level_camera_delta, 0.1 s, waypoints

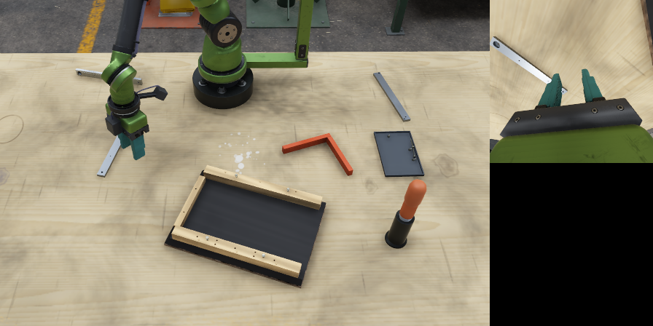R -267 913 814, -3 100 -4, 69 -1 -72, 40. Camera 983, 0 77 64, 100 0 0

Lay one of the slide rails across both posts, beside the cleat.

R494502518504504497500
